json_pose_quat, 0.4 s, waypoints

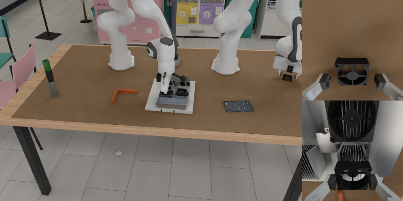R 458 -5 91, -1 0 -100, 100 -4 -1, 52. L 151 735 28, 0 1 -100, 35 94 1, 75. Camera 1746 107 939, -80 -12 -59, -13 99 -3
{"right": {"position": [0.458, -0.005, 0.091], "rotation": [0.002, -0.721, -0.693, 0.002], "gripper": 0.052}, "left": {"position": [0.151, 0.735, 0.028], "rotation": [0.001, -0.177, -0.984, -0.003], "gripper": 0.075}}

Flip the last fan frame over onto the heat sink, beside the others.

{"right": {"position": [0.457, -0.004, 0.081], "rotation": [0.002, -0.721, -0.693, 0.001], "gripper": 0.044}, "left": {"position": [0.151, 0.734, 0.021], "rotation": [0.001, -0.172, -0.985, -0.003], "gripper": 0.048}}
